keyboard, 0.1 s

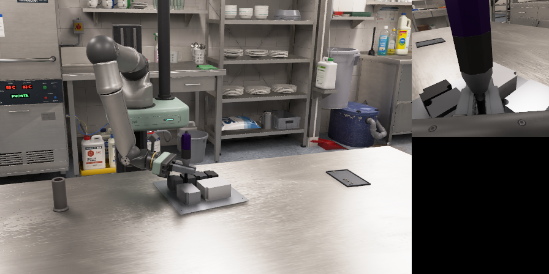R -40 513 1320, 96 14 -24, -24 -1 -97, 10. Base. Camera 595, 0 29 96, 100 -2 0

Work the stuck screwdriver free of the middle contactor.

> x10
